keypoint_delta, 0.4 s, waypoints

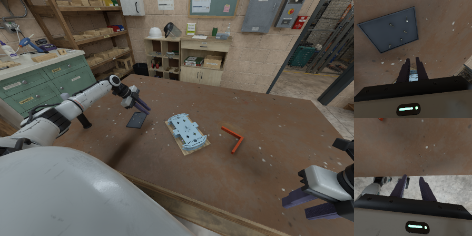R 344 415 71, 0 100 0, 88 0 -47, 44. L -188 485 587, 51 85 16, 18 -29 94, 20. Base. Head 33 43. Camera 558, 0 68 73, 100 0 0

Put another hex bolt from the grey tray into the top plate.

R499500500502500500502500500 L483494536419541477390528475 B500500500 E497500
